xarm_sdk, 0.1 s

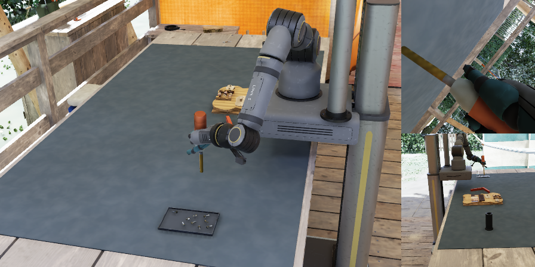R 311 298 174, 30 -93 -23, 94 32 -9, 0, tips 57 79 65, 17 27 69, 4 21 57. Base. Camera -47 1532 831, 25 -85 -46, -97 -26 -4
arm.set_servo_cartesian([311.5, 297.6, 174.3, -157.6, 75.7, 130.9])
arm.set_gripper_position(0)
arm.move_thumb(57.4, 79.2, 65.5)
arm.move_index(17.3, 26.6, 69.5)
arm.move_middle(4.0, 20.8, 57.4)
base.move(0.0, 0.0, 0.0)

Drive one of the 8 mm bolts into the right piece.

arm.set_servo_cartesian([315.5, 356.2, 168.9, -158.3, 73.5, 140.5])
arm.move_thumb(54.3, 79.8, 67.5)
arm.move_index(17.4, 25.6, 61.7)
arm.move_middle(4.6, 24.7, 50.7)
base.move(0.1, -0.1, 0.0)
